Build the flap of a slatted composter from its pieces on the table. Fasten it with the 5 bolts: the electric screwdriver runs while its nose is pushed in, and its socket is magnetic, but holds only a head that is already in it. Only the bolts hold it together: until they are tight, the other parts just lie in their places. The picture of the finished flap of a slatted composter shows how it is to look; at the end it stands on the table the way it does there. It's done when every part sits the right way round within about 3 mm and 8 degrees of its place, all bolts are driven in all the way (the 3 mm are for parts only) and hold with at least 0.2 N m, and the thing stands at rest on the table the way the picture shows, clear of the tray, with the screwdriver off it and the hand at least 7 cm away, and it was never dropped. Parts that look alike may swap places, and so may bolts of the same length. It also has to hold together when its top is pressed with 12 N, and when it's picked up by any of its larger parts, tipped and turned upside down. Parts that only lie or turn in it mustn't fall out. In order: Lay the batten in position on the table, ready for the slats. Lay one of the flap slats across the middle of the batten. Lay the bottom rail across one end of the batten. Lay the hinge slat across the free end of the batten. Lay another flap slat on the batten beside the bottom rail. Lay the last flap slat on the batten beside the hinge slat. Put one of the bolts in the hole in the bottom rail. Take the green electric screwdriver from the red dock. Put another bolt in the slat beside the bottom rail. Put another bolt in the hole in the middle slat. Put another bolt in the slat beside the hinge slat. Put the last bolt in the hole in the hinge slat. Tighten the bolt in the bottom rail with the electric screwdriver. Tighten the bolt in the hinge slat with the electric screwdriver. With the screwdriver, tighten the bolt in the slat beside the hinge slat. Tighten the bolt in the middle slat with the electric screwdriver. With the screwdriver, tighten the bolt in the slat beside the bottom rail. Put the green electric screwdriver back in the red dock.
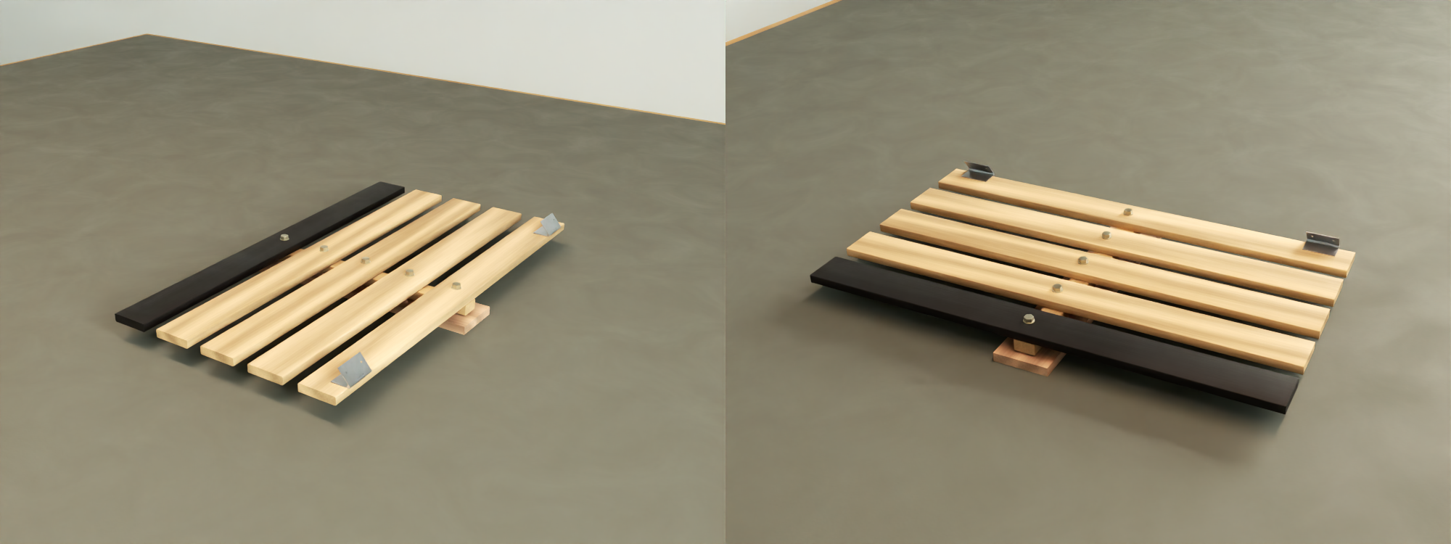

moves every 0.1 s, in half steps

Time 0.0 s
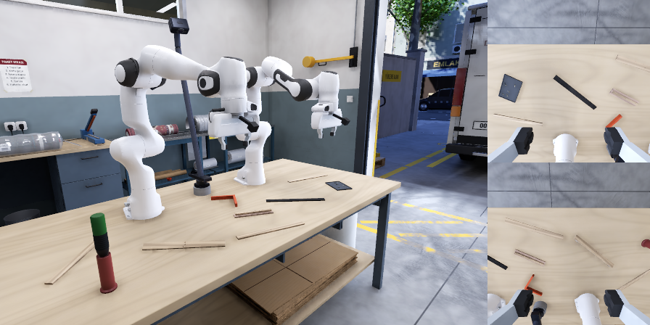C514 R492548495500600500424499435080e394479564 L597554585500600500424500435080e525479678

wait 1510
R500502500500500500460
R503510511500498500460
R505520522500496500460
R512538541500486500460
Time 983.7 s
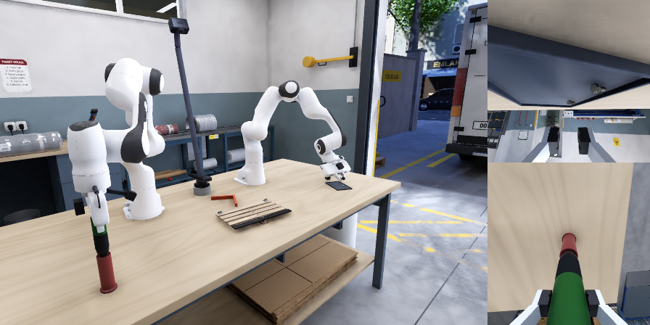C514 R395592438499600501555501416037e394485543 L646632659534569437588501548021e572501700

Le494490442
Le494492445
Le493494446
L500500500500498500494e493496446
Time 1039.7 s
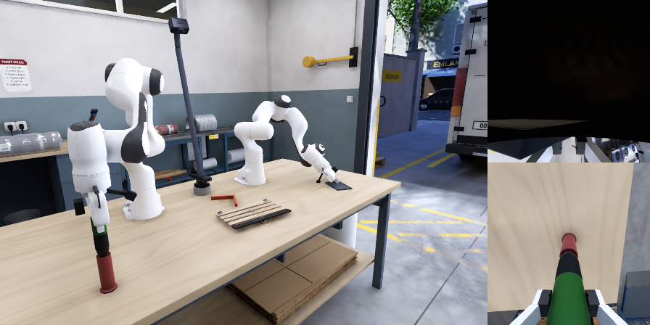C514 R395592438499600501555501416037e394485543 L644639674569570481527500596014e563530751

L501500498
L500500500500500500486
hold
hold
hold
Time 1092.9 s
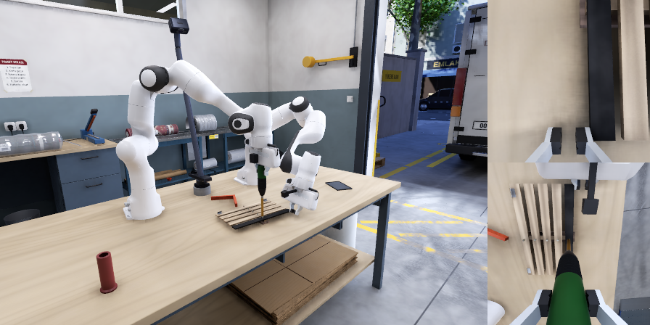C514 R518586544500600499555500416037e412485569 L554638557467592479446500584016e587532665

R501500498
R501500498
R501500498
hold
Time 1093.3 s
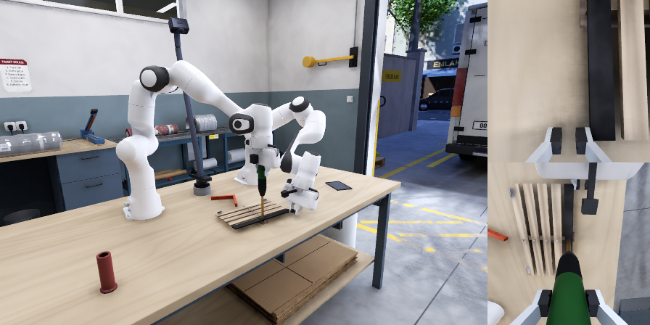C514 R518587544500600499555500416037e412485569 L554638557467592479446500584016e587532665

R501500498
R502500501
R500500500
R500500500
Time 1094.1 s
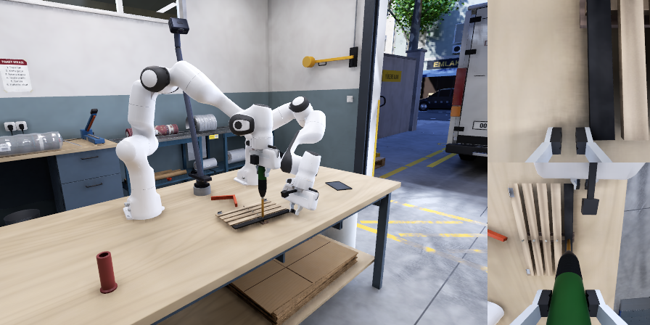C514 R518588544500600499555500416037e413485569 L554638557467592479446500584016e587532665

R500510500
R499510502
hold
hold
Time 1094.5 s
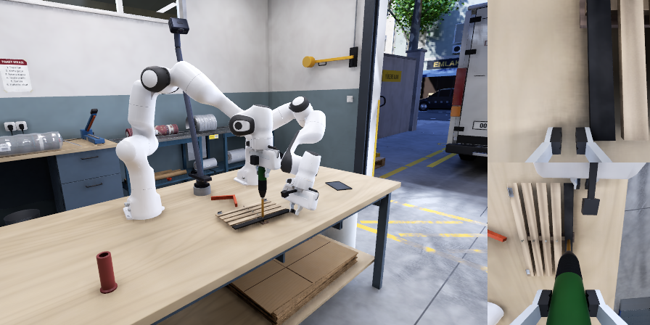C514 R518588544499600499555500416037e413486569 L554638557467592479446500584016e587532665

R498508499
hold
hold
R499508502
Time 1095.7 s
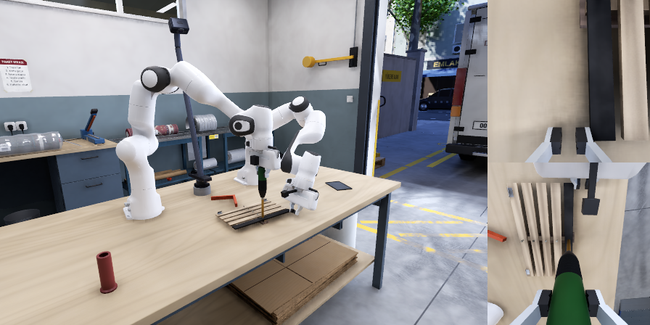C514 R518588544500600499555500416037e413486569 L554638557467592479446500584016e587532665

hold
hold
hold
R500508500
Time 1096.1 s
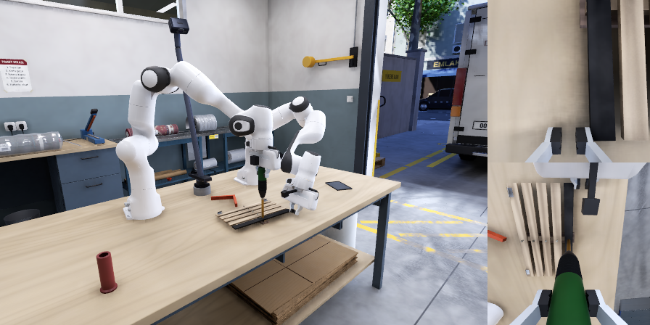C514 R518588544500600499555500416037e413486569 L554638557467592479446500584016e587532665

hold
R498510499
R497510501
R499510502
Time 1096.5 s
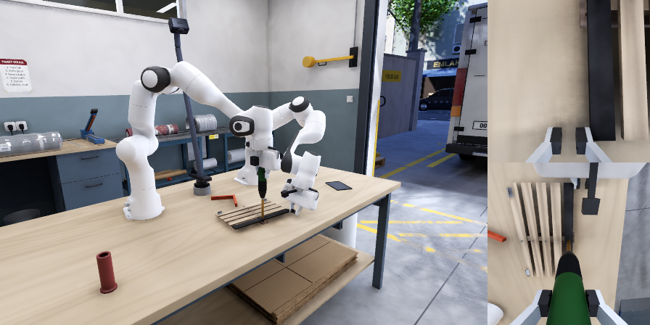C514 R518589544500600499555500416037e414486569 L554638557467592479446500584016e587532665

hold
R500510500
hold
R498510499
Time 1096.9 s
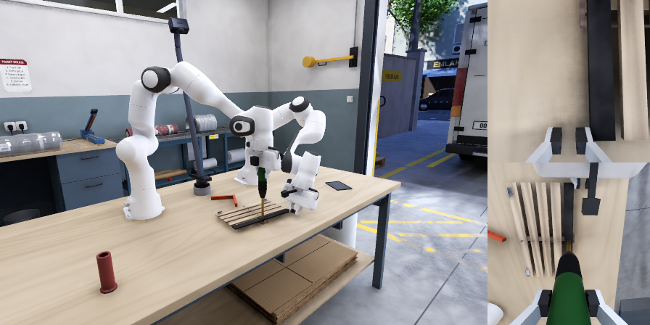C514 R518589544499600499555500416037e414486569 L554638557467592479446500584016e587532665

hold
R499512502
hold
R499514502
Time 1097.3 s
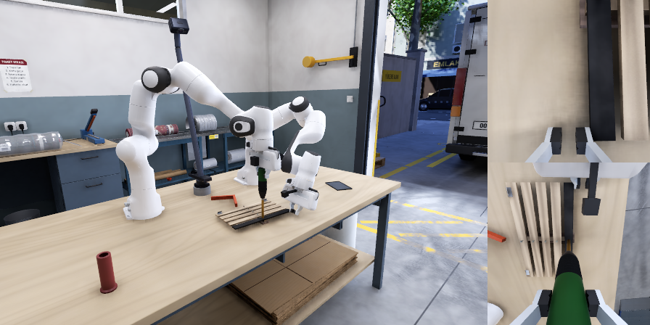C514 R518589544499600499555500416037e414486569 L554638557467592479446500584016e587532665

hold
R497514501
hold
R497514501
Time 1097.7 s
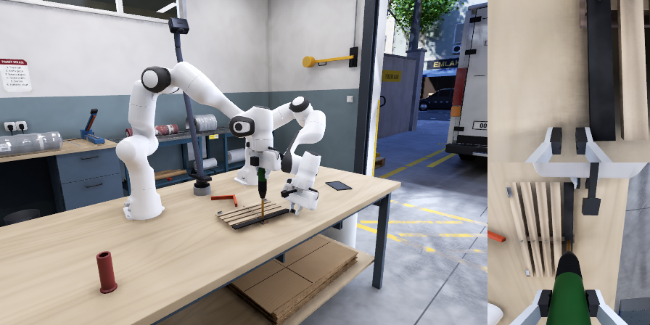C514 R518589544499600499555500416037e414486569 L554638557467592479446500584016e587532665

hold
R497516501
hold
hold
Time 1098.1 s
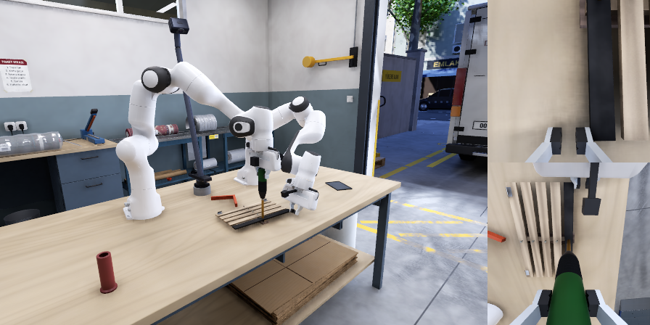C514 R518590544499600499555500416037e414486569 L554638557467592479446500584016e587532665

hold
hold
hold
hold
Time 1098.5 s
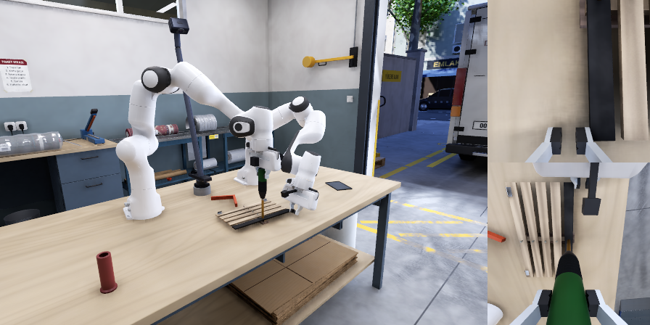C514 R518590544499600499555500416037e414486569 L554638557467592479446500584016e587532665

hold
hold
hold
hold
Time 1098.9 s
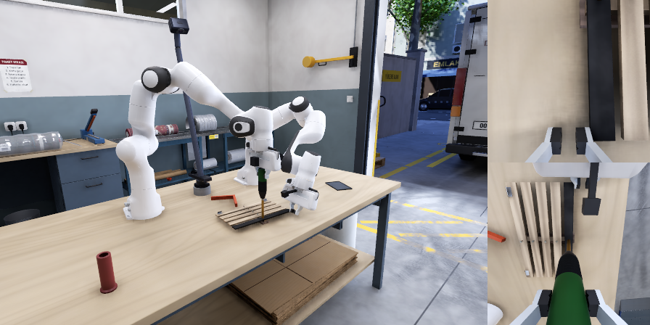C514 R518590544499600499555500416037e414486569 L554638557467592479446500584016e587532665

hold
hold
hold
hold
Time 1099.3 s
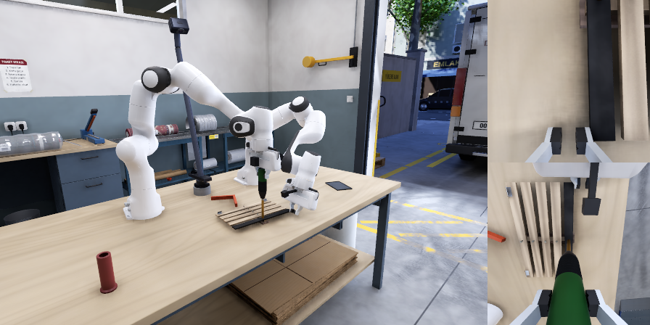C514 R518590544499600499555500416037e414486569 L554638557467592479446500584016e587532665

hold
hold
hold
hold
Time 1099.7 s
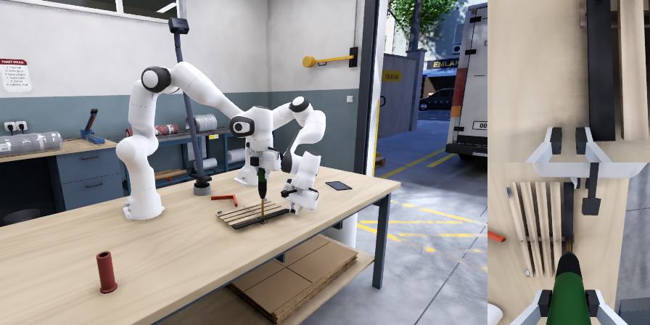C514 R518590544499600499555500416037e414486569 L554638557467592479446500584016e587532665

hold
hold
hold
hold
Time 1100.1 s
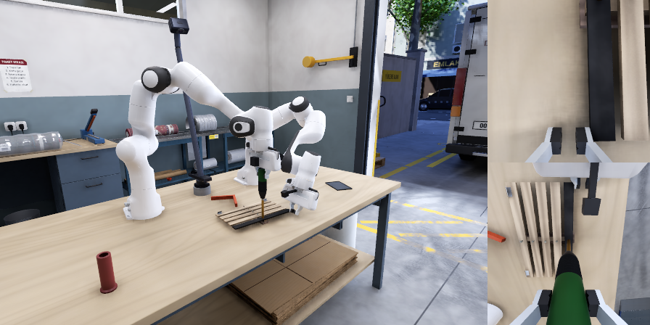C514 R518590544499600499555500416037e414486569 L554638557467592479446500584016e587532665

hold
hold
hold
hold
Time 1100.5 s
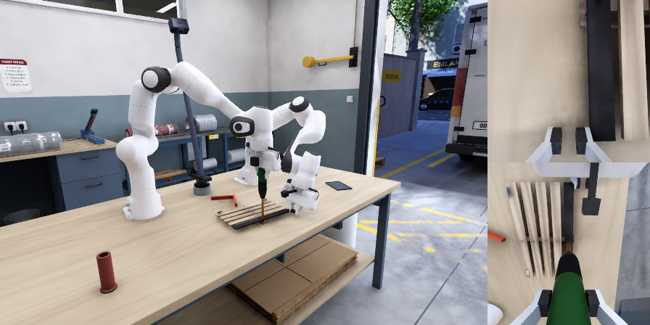C514 R518590544500600499555500416037e414486569 L554638557467592479446500584016e587532665

hold
hold
hold
hold
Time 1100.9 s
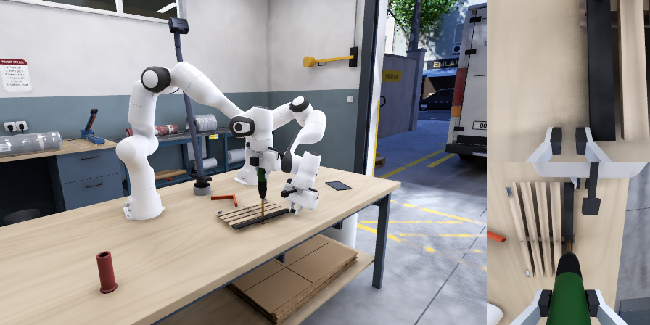C514 R518590544500600499555500416037e414486569 L554638557467592479446500584016e587532665

hold
hold
hold
hold
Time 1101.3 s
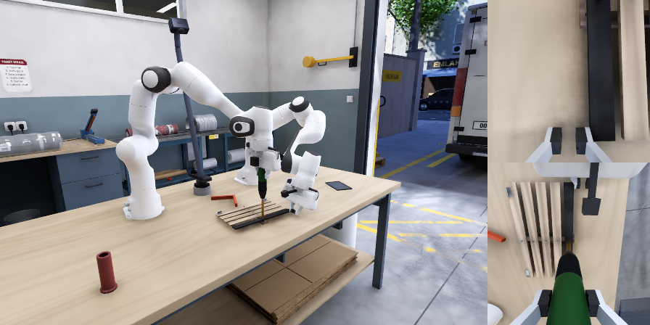C514 R518590544500600499555500416037e414486569 L554638557467592479446500584016e587532665

hold
hold
hold
hold
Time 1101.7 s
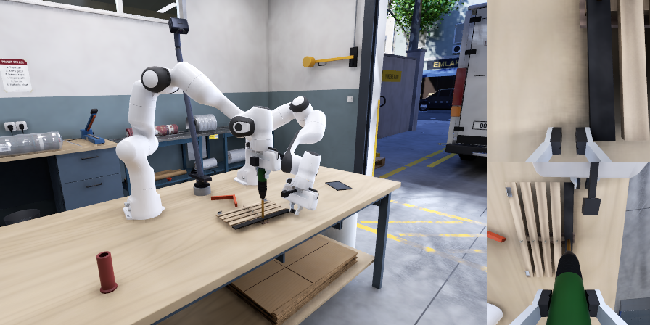C514 R518590544500600499555500416037e414486569 L554638557467592479446500584016e587532665

hold
hold
hold
hold
hold
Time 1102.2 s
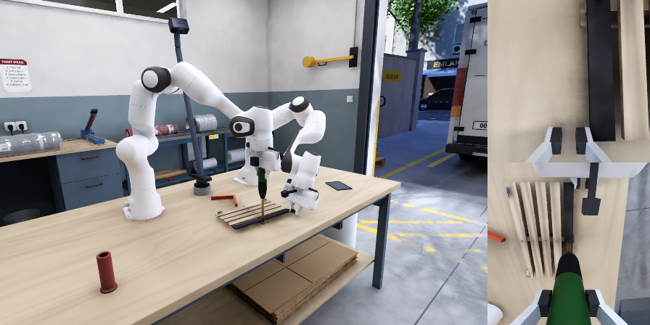C514 R518590544500600499555500416037e414486569 L554638557467592479446500584016e587532665

hold
hold
hold
hold
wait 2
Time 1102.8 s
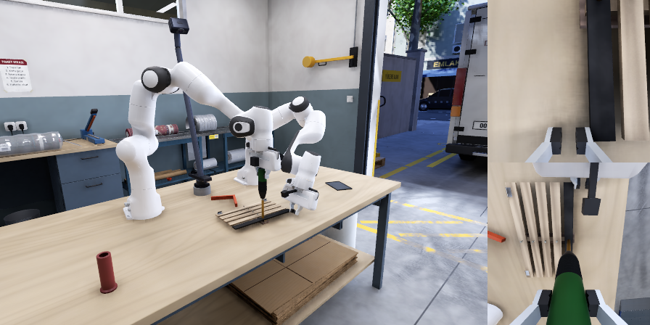C514 R518590544500600499555500416037e414486569 L554638557467592479446500584016e587532665

hold
hold
hold
hold
hold
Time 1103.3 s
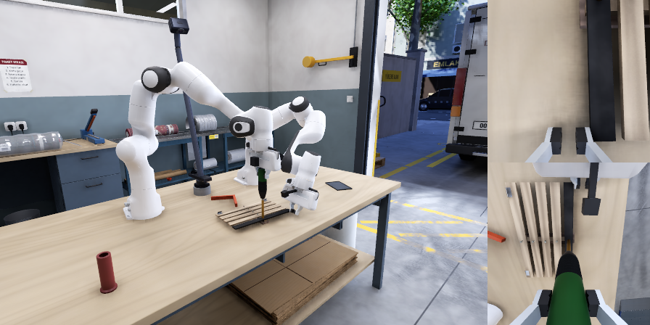C514 R518590544500600499555500416037e414486569 L554638557467592479446500584016e587532665

hold
hold
hold
hold
hold
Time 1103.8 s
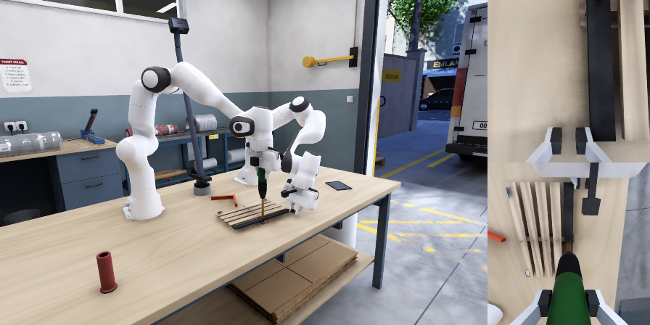C514 R518590544500600499555500416037e414486569 L554638557467592479446500584016e587532665

hold
hold
hold
hold
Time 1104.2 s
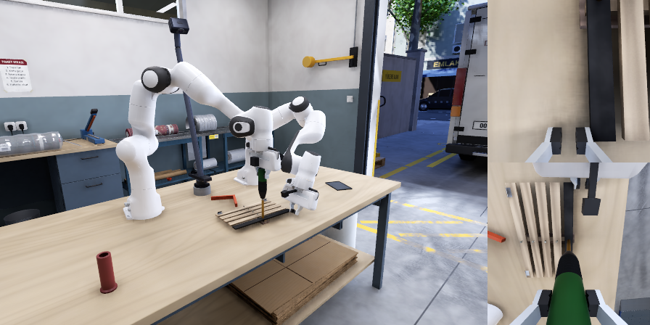C514 R518590544500600499555500416037e414486569 L554638557467592479446500584016e587532665

hold
hold
hold
hold
hold
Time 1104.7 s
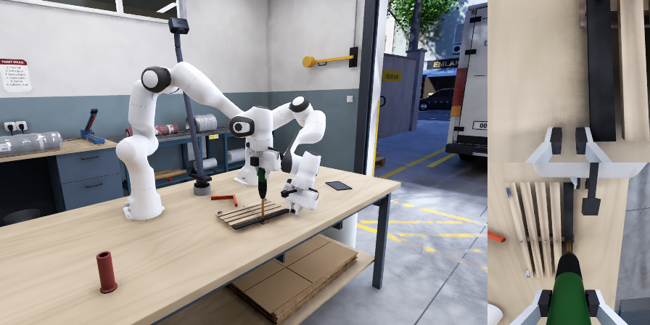C514 R518590544500600499555500416037e414486569 L554638557467592479446500584016e587532665

hold
hold
hold
R497510501
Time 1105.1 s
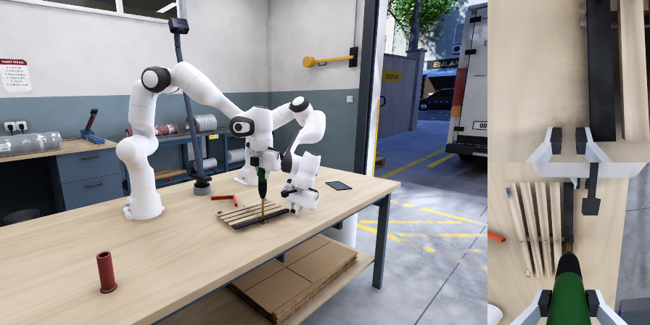C514 R518590544500600499555500416037e414486569 L554638557467592479446500584016e587532665

R497502501
R493496507498500496500
R484494523489500491500
R476498539480500487500
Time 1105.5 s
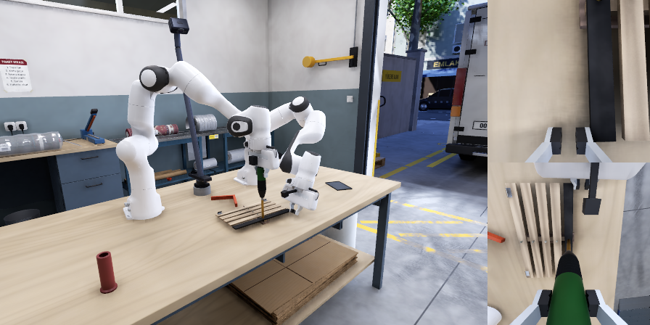C514 R517589546503600495554495416037e411484570 L554638557467592479446500584016e587532665

R468502551473500483500
R465508553471500482500
R462512554471500482500
R465514549473498486500
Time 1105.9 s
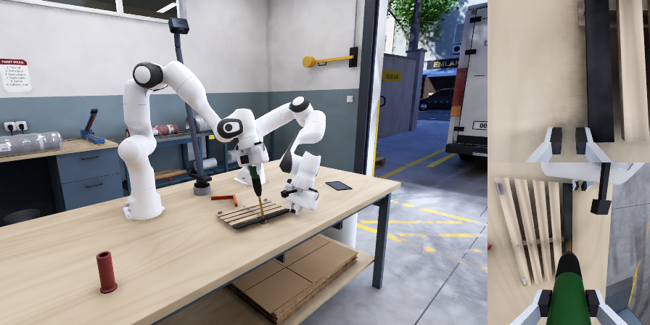C514 R510591556517595473551468420037e402481573 L554638557467592479446500584016e587532665

R471514543480498487500
R480510532485498491500
R491502518492500495500
R496488510498500499500
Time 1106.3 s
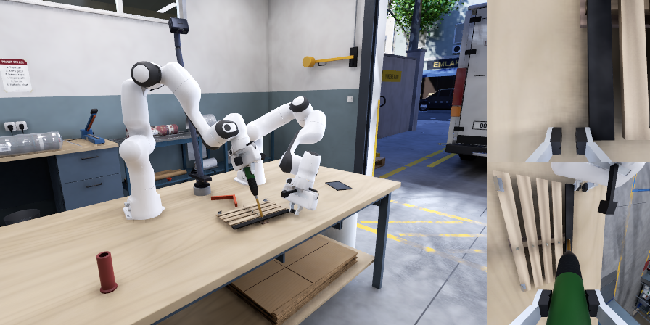C514 R505593563525589462549454425037e399480575 L554638557467592479446500584016e587532665

R497476505503500502500
R493460515512500507500
R488446528524500518500
R481436545533500523500
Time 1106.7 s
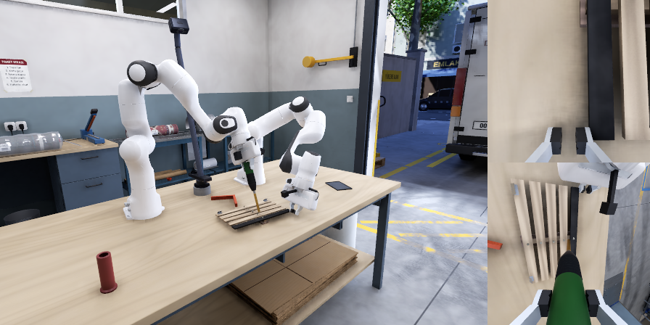C514 R504586566519594470551465422037e394479575 L554638557467592479446500584016e587532665

R476436558539500524500
R479460557537500523500
R486502538532500520500
R491532518521500515500
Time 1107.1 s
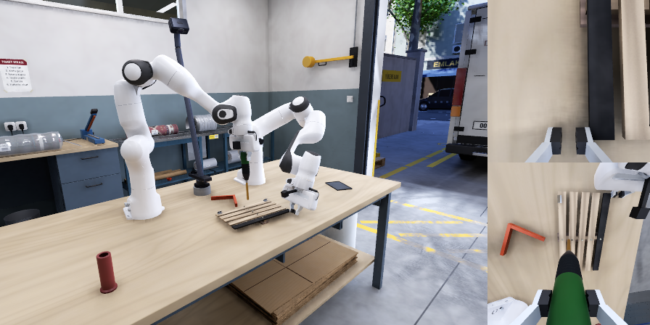C514 R500579576503600496555495417037e390478576 L554638557467592479446500584016e587532665

R497532505
R500516500
R500506500
R502500501
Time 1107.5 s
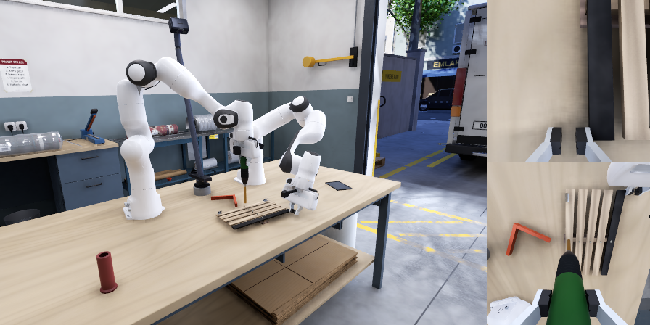C514 R499584577500600500555500417037e393478576 L554638557467592479446500584016e587532665

hold
hold
hold
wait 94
R498500499
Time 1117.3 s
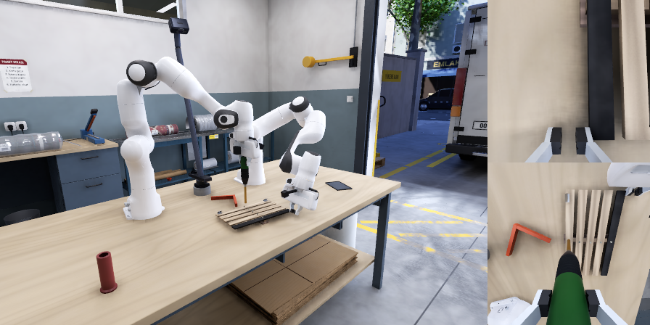C514 R499584577500600500555500417037e393478576 L554638557467592479446500584016e587532665

R493504493
R487506490
R491506492
R497506498
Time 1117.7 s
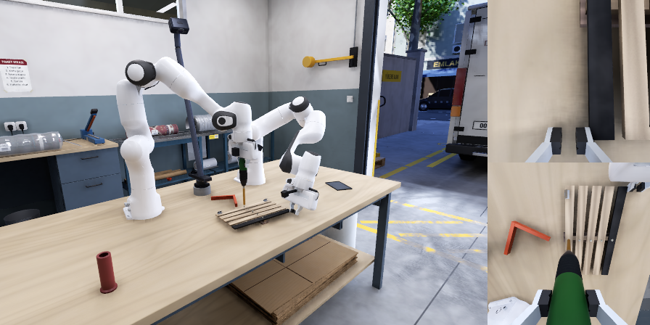C514 R498585576500600500555500417037e392478576 L554638557467592479446500584016e587532665

R500506500
R500504500
R500502500
hold
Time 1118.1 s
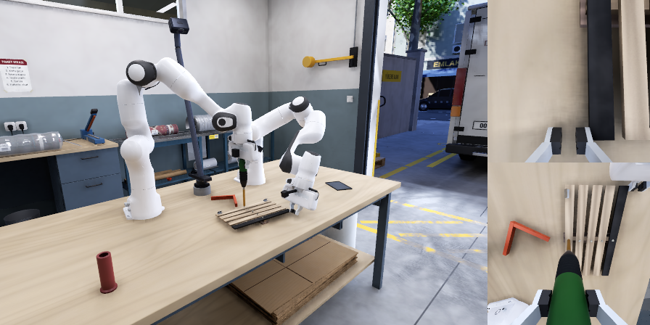C514 R498587576500600500555500417037e393478576 L554638557467592479446500584016e587532665

R500500500
hold
R500500500
R500502500
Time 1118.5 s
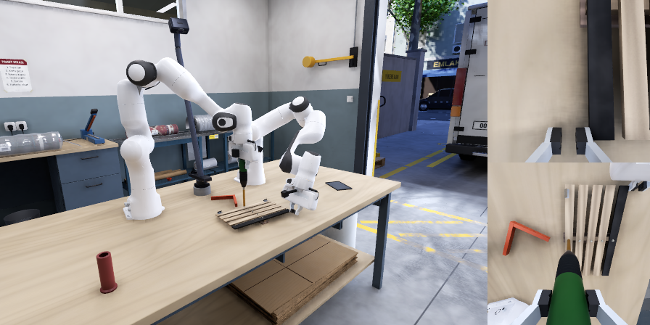C514 R498587576500600500555500416037e393478576 L554638557467592479446500584016e587532665

hold
R500504500
R499504502
R497506501
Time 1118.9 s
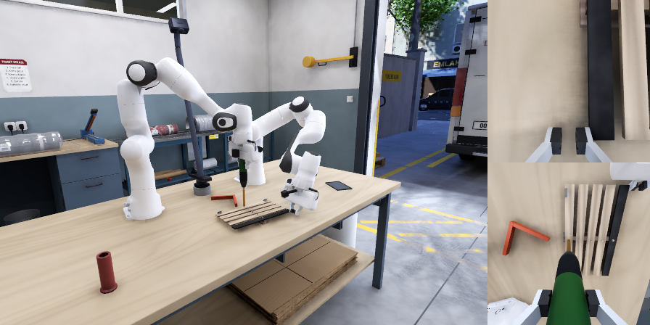C514 R498587576500600499555500416037e394478576 L554638557467592479446500584016e587532665

R497508501
R500510500
R500510500
R499512502
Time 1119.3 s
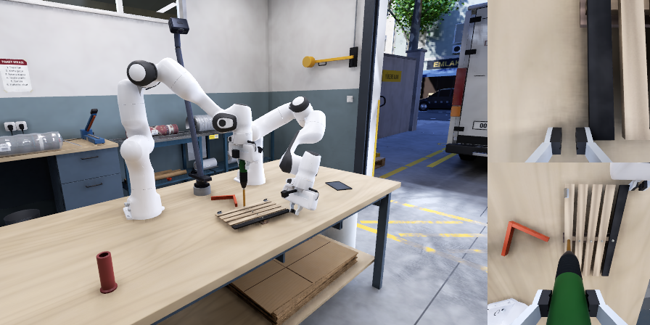C514 R498588576500600499555499416037e394479576 L554638557467592479446500584016e587532665

R497514501
hold
hold
hold
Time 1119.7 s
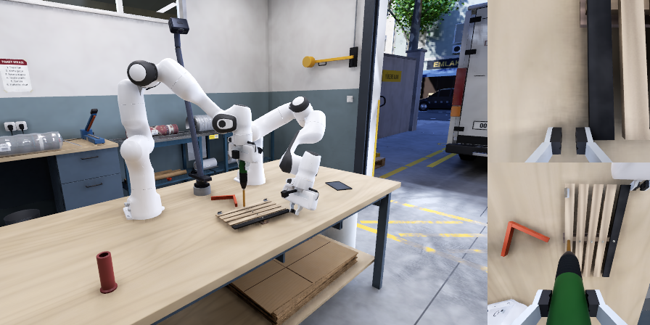C514 R498588576500600499555500417037e394479576 L554638557467592479446500584016e587532665

R500508500
hold
hold
hold
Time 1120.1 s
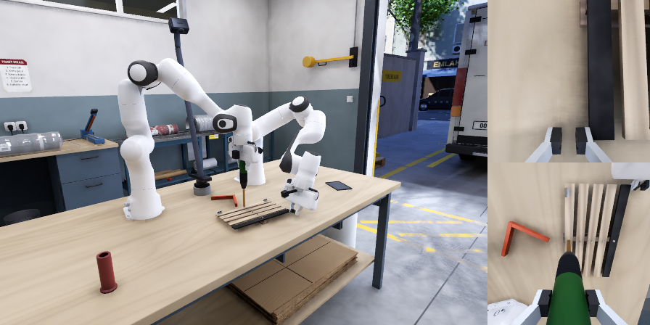C514 R498588576499600499555500417037e395479576 L554638557467592479446500584016e587532665

hold
hold
hold
hold
